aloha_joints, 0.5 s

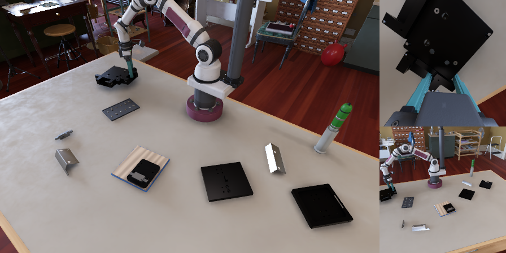R joints 87 51 81 -17 57 -56, 17 -475 45, -2 1 -100, -71 -71 1, 50. Camera 693 424 652, -59 -43 -68, -60 80 1
[1.522, 0.891, 1.422, -0.294, 0.992, -0.978, 0.63]

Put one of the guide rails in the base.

[1.397, 0.771, 1.642, -0.229, 0.854, -1.182, 0.50]
